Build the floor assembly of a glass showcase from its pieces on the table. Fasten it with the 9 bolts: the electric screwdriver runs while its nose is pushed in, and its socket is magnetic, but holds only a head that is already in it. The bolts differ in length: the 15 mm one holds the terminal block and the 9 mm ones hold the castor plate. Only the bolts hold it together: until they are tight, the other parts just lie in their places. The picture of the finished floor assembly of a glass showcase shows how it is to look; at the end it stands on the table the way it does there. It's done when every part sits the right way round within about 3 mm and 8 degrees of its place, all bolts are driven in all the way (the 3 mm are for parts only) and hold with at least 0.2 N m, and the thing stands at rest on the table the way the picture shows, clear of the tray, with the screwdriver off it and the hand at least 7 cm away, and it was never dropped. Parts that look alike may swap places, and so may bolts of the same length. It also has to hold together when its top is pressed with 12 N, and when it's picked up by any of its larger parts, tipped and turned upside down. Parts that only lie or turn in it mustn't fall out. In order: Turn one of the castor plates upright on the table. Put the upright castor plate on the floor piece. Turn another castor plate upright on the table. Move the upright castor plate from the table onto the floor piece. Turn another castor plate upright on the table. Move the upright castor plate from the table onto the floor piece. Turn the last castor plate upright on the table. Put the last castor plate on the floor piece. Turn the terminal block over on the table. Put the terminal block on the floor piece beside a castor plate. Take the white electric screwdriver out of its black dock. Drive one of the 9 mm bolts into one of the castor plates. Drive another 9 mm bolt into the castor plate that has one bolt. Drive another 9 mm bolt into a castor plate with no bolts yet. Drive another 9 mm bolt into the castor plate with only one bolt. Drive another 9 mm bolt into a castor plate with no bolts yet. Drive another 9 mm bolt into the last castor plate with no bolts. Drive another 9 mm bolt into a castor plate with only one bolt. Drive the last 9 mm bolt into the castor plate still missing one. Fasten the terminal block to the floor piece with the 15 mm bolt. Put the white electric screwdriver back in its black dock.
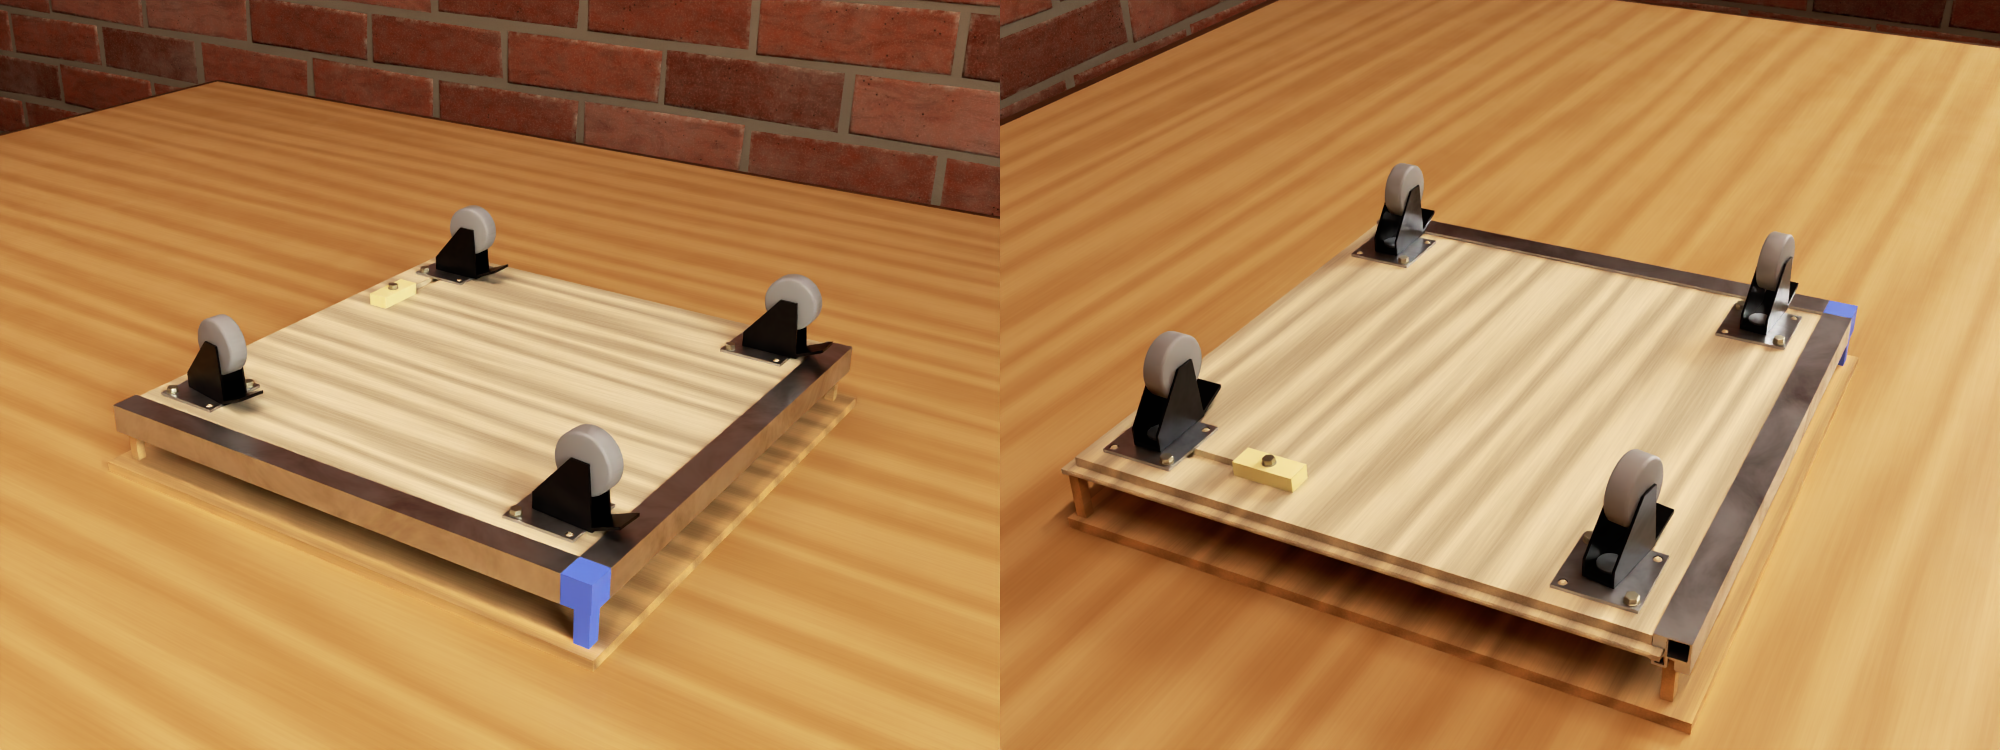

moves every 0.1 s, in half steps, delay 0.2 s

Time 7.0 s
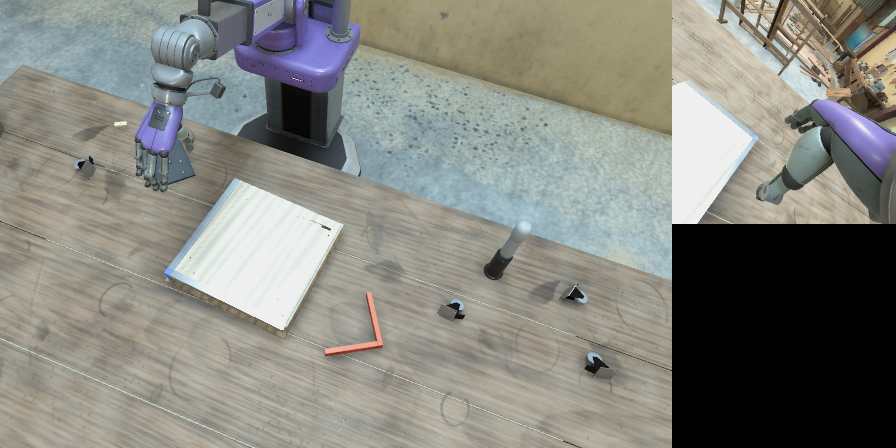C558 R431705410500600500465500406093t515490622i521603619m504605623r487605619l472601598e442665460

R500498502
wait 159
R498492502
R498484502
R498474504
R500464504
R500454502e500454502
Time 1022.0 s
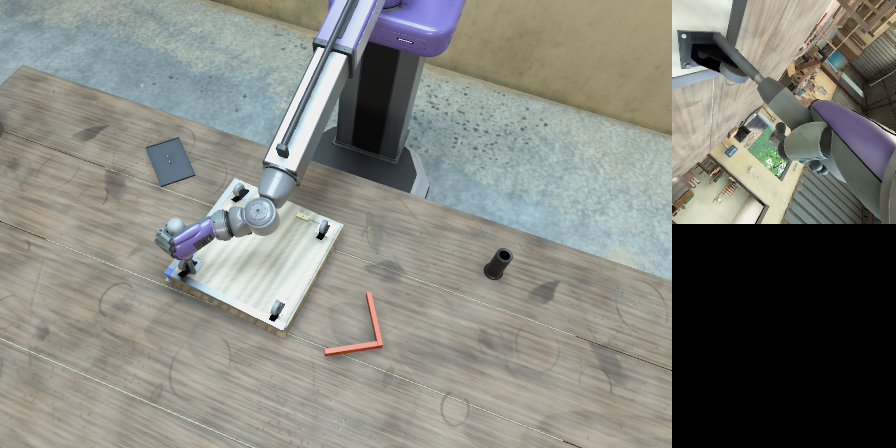C558 R419731388410506543458518411000t535565602i519532575m506529574r492526569l480527570e484713413

R500506500
hold
Rr500503484
hold
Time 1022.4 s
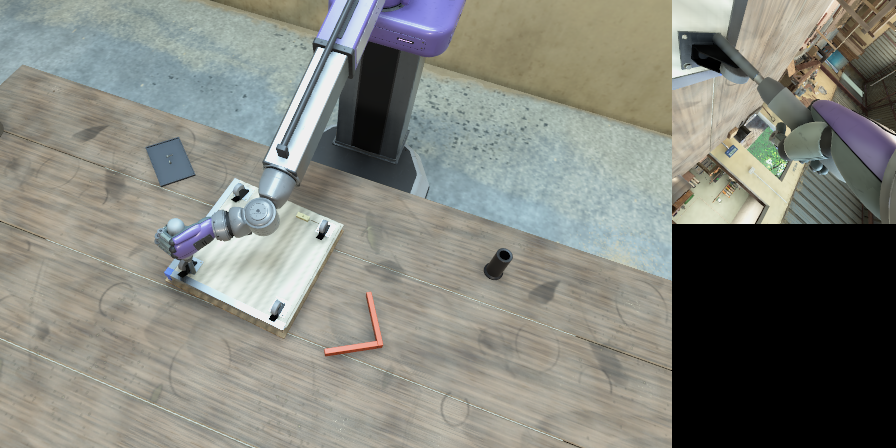C558 R419732388410506543458518411000t535565602i518532575m506529574r492526569l480527570e484713413

Rt498502498
hold
Rl502500481
Rr500502484
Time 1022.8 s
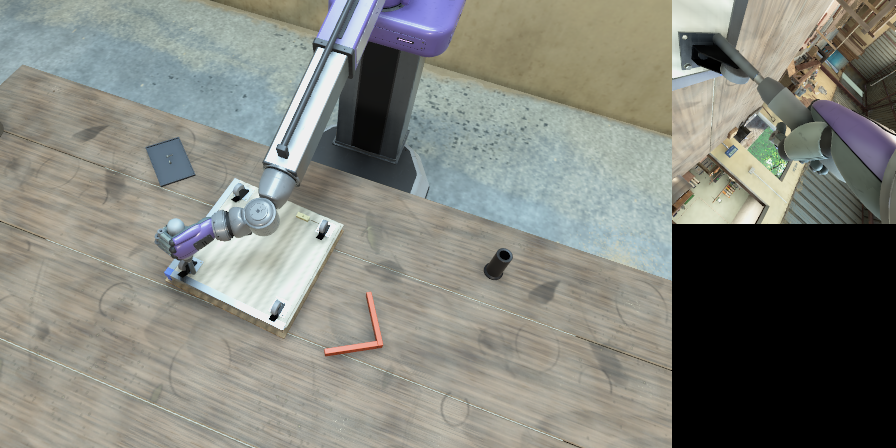C558 R419732388410506543459518411000t534565601i518532574m506529574r492526569l480527570e484713413

hold
Rt498502500
hold
hold
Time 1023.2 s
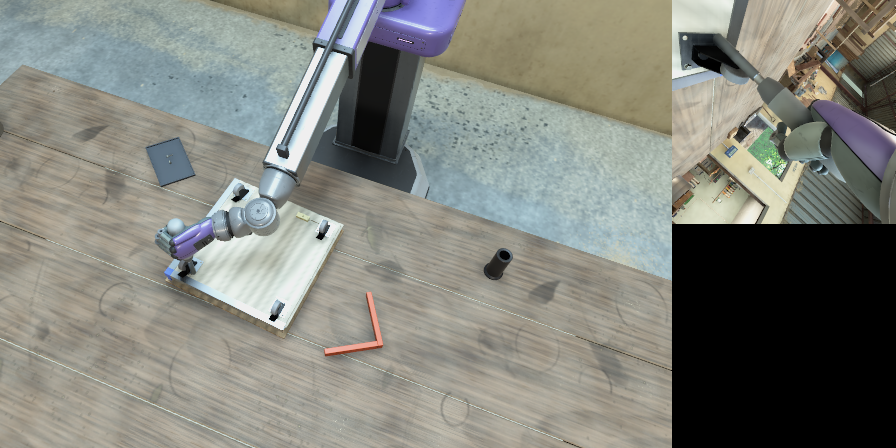C558 R419732388410506543458518411000t534565602i518532574m506529574r492526569l480527570e484713413

hold
Rl503500481
R500500502
R500494502
R500488500
R500488500
R498488500
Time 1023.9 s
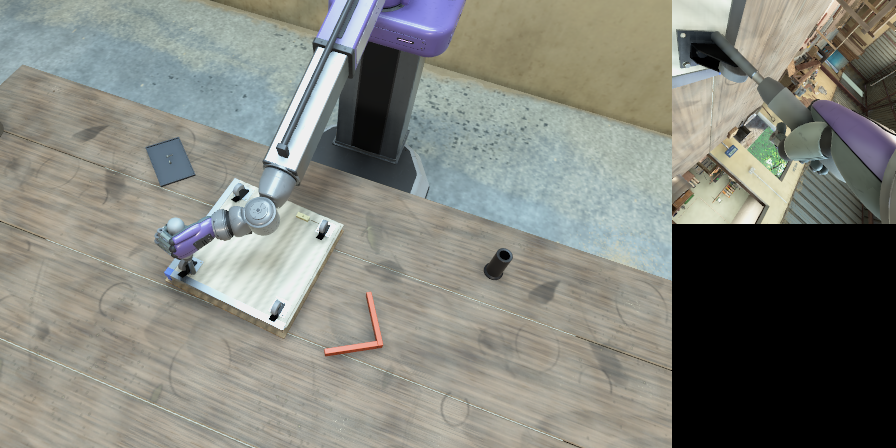C558 R419731388410506543458518411000t534565602i518532574m506529574r492526569l480527570e484712413

R500484502
R502482504
R504484500r499502484
R504484498
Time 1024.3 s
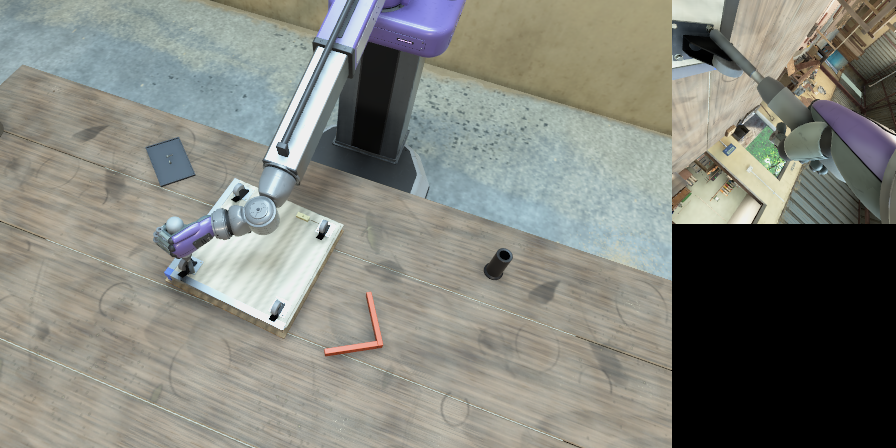C558 R419728388410504543458518411000t534565602i518532574m506529574r492526569l480527570e484711413

R502490500
Rt498502498
hold
hold
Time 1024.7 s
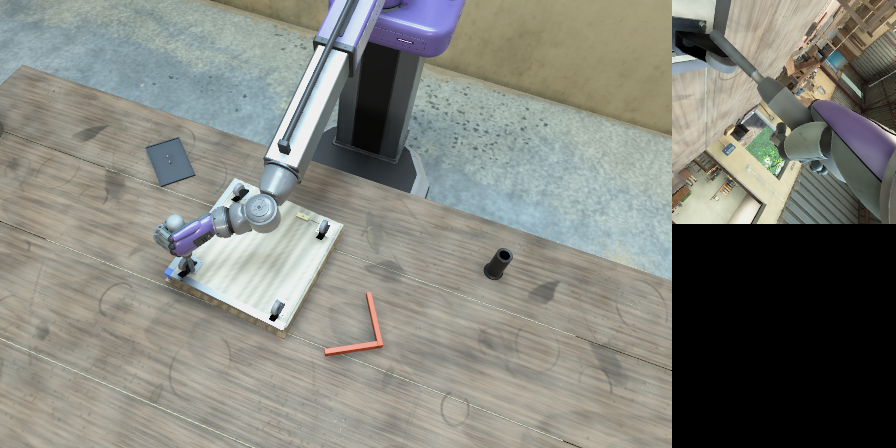C558 R419727387410504543458518411000t535565602i518532574m506529574r492526569l480527570e485709413

hold
hold
Rt499502500
hold
hold
hold
hold
Rr500502483
hold
hold
hold
hold
hold
hold
Rt498502498
hold
hold
hold
Rt499502499
hold
hold
Rt499502500r499503484
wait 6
Rt499502498
hold
hold
hold
Rt499502499
R500490502
R502478500
R506460501
R508446501
